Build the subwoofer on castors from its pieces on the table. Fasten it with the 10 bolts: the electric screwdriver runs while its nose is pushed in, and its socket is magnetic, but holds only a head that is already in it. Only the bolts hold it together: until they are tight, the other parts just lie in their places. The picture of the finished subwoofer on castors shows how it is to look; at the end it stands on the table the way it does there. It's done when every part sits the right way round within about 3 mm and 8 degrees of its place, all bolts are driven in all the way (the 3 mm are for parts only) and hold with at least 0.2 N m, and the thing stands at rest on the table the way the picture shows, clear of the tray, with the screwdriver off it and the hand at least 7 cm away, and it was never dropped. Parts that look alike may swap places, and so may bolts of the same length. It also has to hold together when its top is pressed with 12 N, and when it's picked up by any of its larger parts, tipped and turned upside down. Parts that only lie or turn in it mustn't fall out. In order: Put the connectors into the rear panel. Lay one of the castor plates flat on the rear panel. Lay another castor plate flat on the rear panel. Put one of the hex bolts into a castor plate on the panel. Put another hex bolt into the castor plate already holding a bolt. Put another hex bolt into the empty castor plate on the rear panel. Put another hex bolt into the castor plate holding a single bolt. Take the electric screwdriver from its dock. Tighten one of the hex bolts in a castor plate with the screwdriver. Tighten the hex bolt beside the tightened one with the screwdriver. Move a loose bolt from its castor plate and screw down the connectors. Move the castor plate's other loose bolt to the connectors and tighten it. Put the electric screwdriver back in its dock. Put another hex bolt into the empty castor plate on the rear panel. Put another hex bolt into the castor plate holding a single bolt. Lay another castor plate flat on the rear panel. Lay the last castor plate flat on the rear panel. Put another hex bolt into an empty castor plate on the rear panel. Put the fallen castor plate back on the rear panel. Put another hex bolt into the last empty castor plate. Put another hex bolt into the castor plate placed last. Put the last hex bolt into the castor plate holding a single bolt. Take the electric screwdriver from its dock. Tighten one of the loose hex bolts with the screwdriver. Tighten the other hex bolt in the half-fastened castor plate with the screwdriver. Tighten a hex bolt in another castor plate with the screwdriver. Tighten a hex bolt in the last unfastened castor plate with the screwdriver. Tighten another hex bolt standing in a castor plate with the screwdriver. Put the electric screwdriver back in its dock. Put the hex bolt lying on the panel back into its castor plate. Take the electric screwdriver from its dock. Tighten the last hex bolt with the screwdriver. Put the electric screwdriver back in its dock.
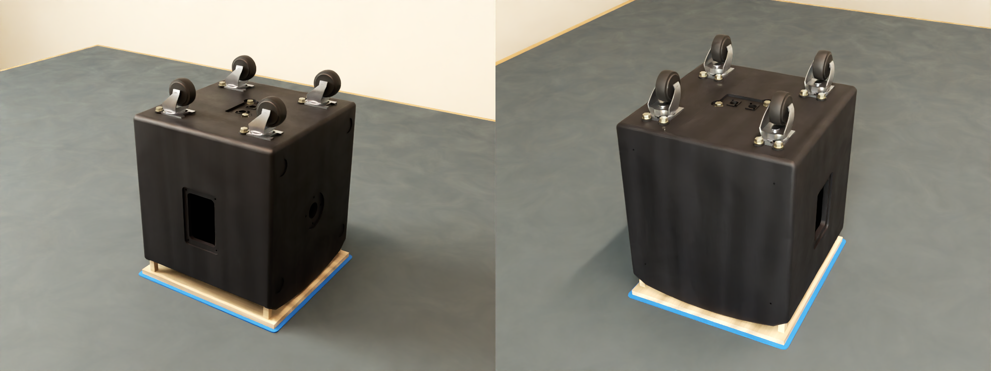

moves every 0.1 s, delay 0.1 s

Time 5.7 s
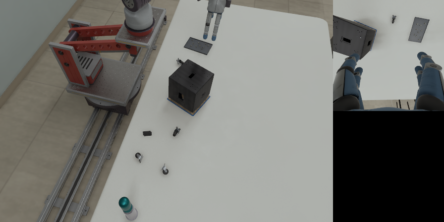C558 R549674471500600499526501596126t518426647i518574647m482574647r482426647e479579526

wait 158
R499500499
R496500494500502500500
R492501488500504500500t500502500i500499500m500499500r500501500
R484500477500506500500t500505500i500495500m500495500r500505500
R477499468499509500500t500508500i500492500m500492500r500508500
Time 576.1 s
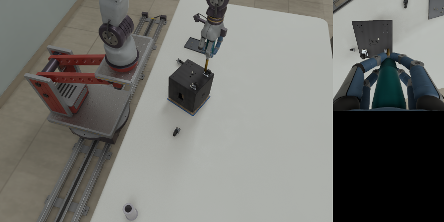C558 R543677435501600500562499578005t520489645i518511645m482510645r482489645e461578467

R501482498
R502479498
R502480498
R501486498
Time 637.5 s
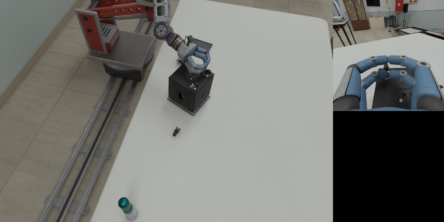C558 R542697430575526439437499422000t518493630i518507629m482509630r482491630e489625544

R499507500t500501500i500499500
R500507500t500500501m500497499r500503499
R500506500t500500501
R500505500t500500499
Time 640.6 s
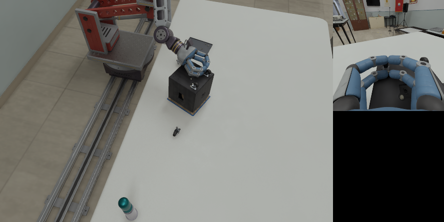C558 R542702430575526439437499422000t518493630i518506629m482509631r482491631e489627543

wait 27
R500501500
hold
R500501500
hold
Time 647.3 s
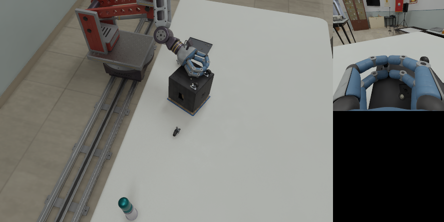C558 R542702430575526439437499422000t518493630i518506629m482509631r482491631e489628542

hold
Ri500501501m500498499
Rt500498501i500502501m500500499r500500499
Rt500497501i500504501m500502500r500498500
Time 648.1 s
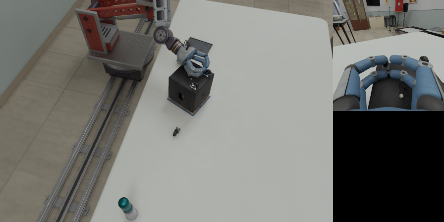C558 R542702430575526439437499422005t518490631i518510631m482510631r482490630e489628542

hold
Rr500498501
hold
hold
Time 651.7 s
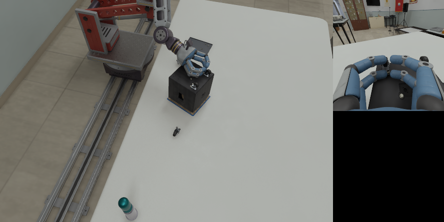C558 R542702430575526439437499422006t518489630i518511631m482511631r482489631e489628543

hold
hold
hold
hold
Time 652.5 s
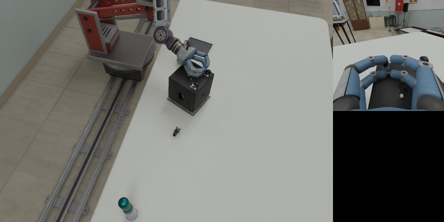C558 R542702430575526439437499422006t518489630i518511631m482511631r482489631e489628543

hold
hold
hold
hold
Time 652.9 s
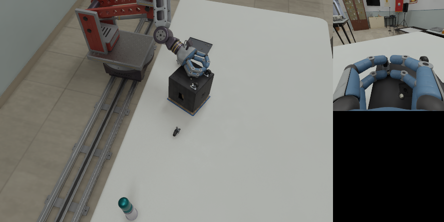C558 R542702430575526439437499422006t518489630i518511631m482511631r482489631e489628543

hold
hold
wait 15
Rr500500499
R500499500
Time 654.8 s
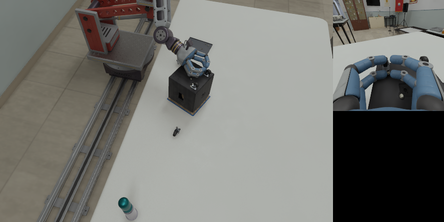C558 R542702430575526439437499422006t518489630i518511631m482511631r482489631e489628543

R500497500
R501493501
R502489505501499502500r500500501
R503487512502499504500t500499500i500501500r500499501
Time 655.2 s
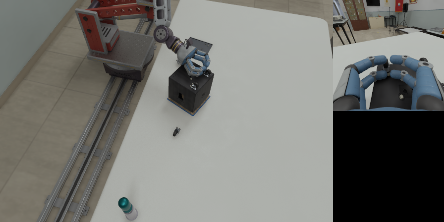C558 R542700431575527439437499422006t518489630i518511631m482511631r482489630e489627543

R504488521503498506500
R505492530505497508500
R506496538507497510500
R508500545508497513500
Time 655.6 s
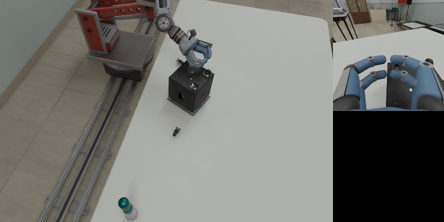C558 R544697441574537443440498420007t518488631i518512631m482511631r482488631e490618549

R508504549508496514500
R507508550508495514500
R508513549509495514500
R511515548509496514500
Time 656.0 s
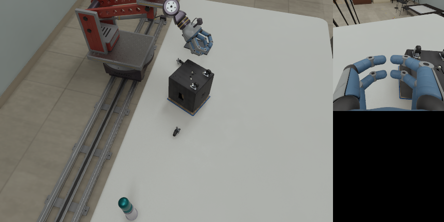C558 R546699461568556452445495417007t518488631i518512631m482511631r482488631e492605561

R510515546509496513500
R509514544508496513500
R508516545508496513500
R508519546508496514500
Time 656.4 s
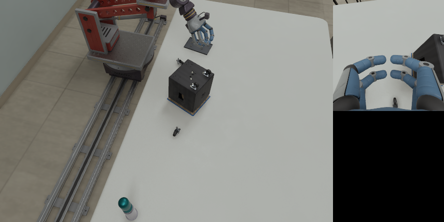C558 R550706481557573463450495413007t518488631i518512631m482511631r482488631e496598571

R508525543509496514500
R508531539509496514500
R508537535509496514500
R507541532509495514500
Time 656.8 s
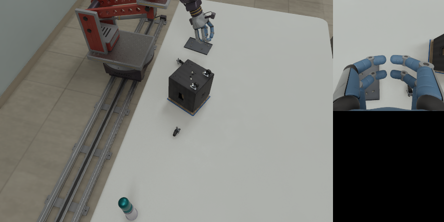C558 R552718498543587475456496410007t518488631i518512631m482511631r482488631e501595576

R505543530509496513500
R503541529508496513500
R503536524506497511500
R503530518505498508500
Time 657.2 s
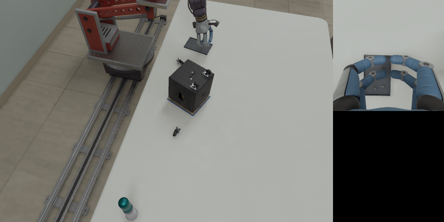C558 R554735511527595487462498407007t518488631i518512631m482511631r482488631e510600572

R501524511503499505500
R500520506502499503500
R500515503
R500509500
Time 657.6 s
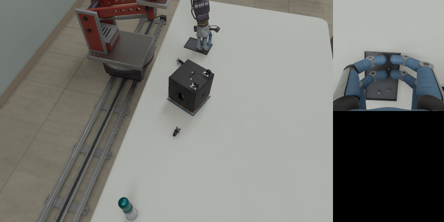C558 R554745515521597492464500407007t518488631i518512631m482511631r482488631e515605568

hold
R500501500
hold
hold
hold
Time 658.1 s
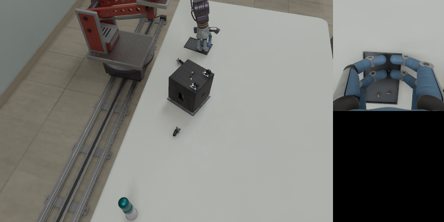C558 R554747516521597491464500407007t518488631i518512631m482511631r482488631e516607567

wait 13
R500502499
R500504499
R500505499
R500505500
R500505500
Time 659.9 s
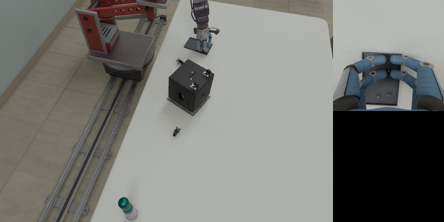C558 R554748515521597492464500407007t518488631i518512631m482511631r482488631e517608566

R500504500
hold
R500501500
hold
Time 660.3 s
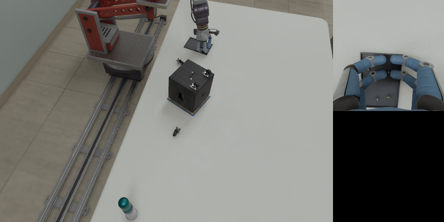C558 R554749515521597492464500407007t518488631i518512631m482511631r482488631e517609566

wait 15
Rt500502500i500498500m500498500r500502500
Rt500505500i500495500m500495500r500505500
Rt500505500i500495500
Rt500504500i500495500m500495500r500505500
Rt500499500i500499499m500499499r500501499
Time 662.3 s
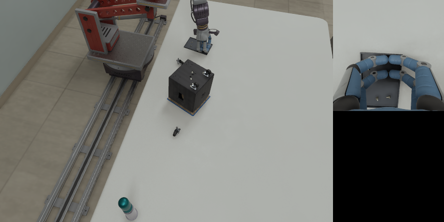C558 R554749515521597491464500407000t518493631i518508631m482508631r482491631e517609566

Rt500500499i500498498m500497498r500503498
Rt500500499
Ri500499499
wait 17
Ri500498499m500496498r500504498
R500498500t500502499i500497498m500495497r500505497
R500494500
R500487498499501500500i500497498r500506497
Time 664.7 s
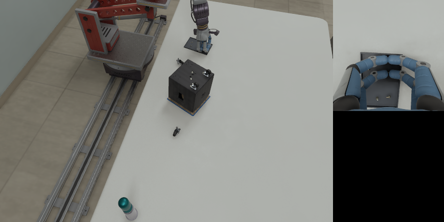C558 R554749515521597492464500407000t518493630i518506630m482508631r482491631e517608566

R501480496498502499500
R500472492495504498500
R499468487492507498500m500494497
R497466481490509497500
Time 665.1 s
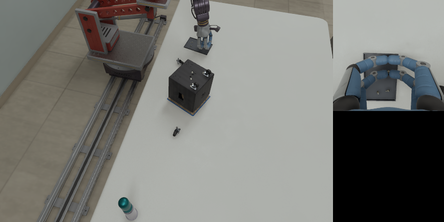C558 R554741513522597487461497408000t518493630i518506629m482509631r482491631e515604570

R496467478489511496500
R494466476487512495500
R494465476486512494500
R492467475486512493500
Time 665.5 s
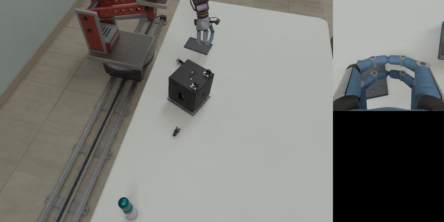C558 R553727504524592469447485416000t518493630i518506629m482508631r482491631e510597577

R492469472487513493500
R494473468488513493500
R497477465488513492500
R496482461488512492500
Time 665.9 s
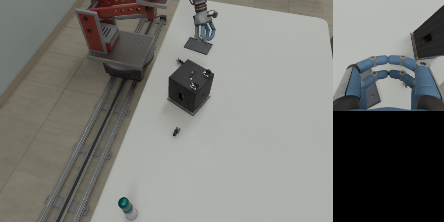C558 R550713492526582448431478431000t518493630i518506629m482508631r482491631e506593582

R494485459488512491500
R495486457488511490500
R497486458488511490500
R497486457488511490500
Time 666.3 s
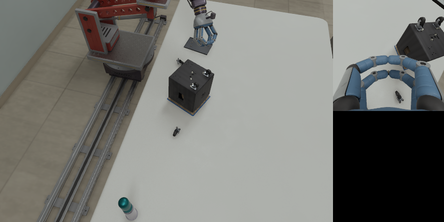C558 R548706474525568432418478448000t518493630i518506629m482508631r482491631e506595578

R495487458488511490500
R494488460488509490500
R493490462489508490500
R494493461489508490500
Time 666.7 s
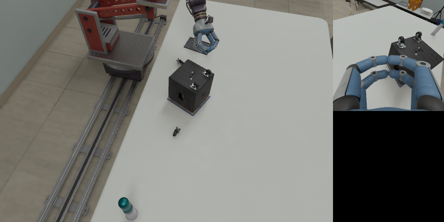C558 R547700456523552418408484464000t518493630i518506629m482508631r482491631e507601570

R495495459488508489500
R496497461489507490500
R496498466490506491500
R497499476492504493500
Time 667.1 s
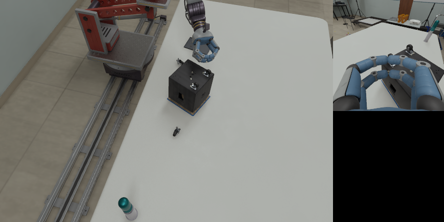C558 R544697439520536409403493476000t518493630i518506629m482508631r482491631e508609561

R497500486494502495500
R498499494497501497500
hold
hold
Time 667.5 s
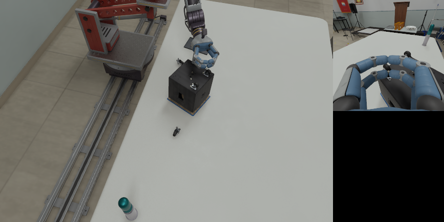C558 R543696432519527406402499480000t518493630i518506629m482508631r482491631e509615556

R500501500
hold
hold
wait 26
R500497500t500501499i500498499m500495497r500505497
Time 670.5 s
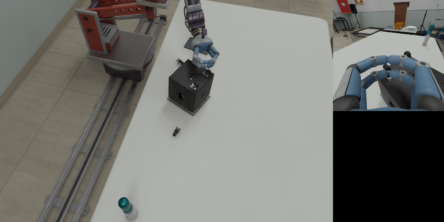C558 R543696432519527406402500480000t518493630i518506629m482508631r482491631e509615556

R499494500
R499492503501500501500
R500492507502500503500m500496497r500504497
R502496514505499506500
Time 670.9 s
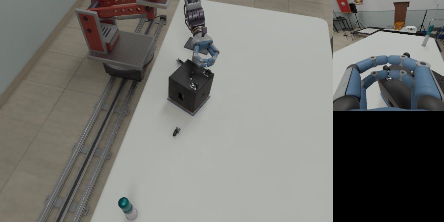C558 R543695432519527406402499480000t518493630i518506629m482508631r482491631e508613557

R504505522508497510500r500504498
R505514529510496513500m500496498r500504498
R507520533512494514500
R507523535513493514500i500499500
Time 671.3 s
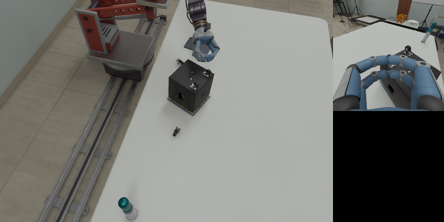C558 R545698443518541410404486475000t518493630i518506629m482508631r482491631e508608562

R506523534512493513500
R506523535512492512500
R506522537513490512500
R505523538513489511500
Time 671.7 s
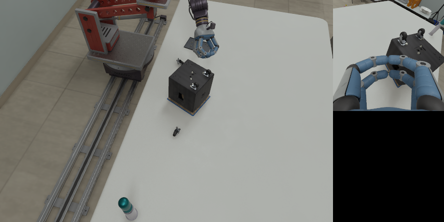C558 R547707458518559421412474461000t518493630i518506630m482508631r482491631e510604567

R505524539513488510500
R504524538513488510500t500501500
R504524537512487509500
R505523536512486506500
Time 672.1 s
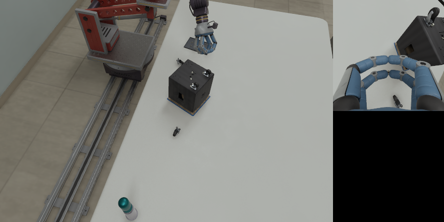C558 R549718474520574436424470442000t518493630i518506630m482508631r482491631e510601571

R506522537513486504500t500500499
R507521536513486504500i500498499
R507522537511485504500
R506522537510485502500t500501500
